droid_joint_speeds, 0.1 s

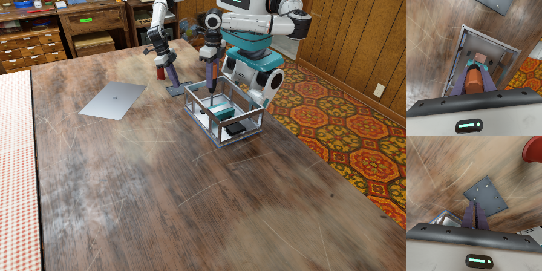R joints 84 12 -102 63 -69 70 104, 508 1 810, -18 29 -94, -86 -52 0, 8. L joints 92 48 -89 94 -88 93 -23, 494 255 930, 0 0 -100, -94 -35 0, 34. Torso joints 339. Base. Camera 1174 1041 1522, -48 -59 -65, -78 63 0

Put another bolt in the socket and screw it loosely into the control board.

[-0.08, -0.08, -0.01, -0.12, -0.01, -0.01, -0.13, 0.93, -0.01, 0.01, 0.00, 0.01, -0.01, -0.01, 0.00, 0.81, 0.000, 0.000, 0.000, 0.00]
